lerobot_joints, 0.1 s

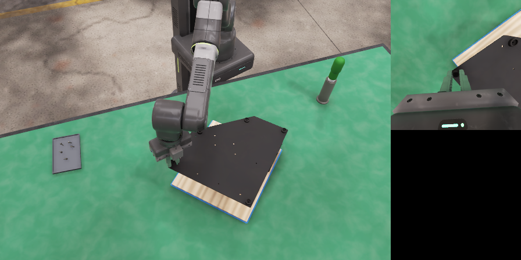R joints 41 52 52 0 76 -38, 504 -473 146, -1 0 -100, 5 100 0, 16. Torso joints 380. Camera 996 -699 1057, -49 31 -81, 53 85 0
{"j1.pos": 41.0, "j2.pos": 51.9, "j3.pos": 51.9, "j4.pos": 0.1, "j5.pos": 76.4, "j6.pos": -38.3, "grip.pos": 15, "t1.pos": 380.0}

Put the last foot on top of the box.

{"j1.pos": 41.1, "j2.pos": 52.3, "j3.pos": 52.1, "j4.pos": 0.2, "j5.pos": 75.8, "j6.pos": -38.5, "grip.pos": 10, "t1.pos": 380.0}
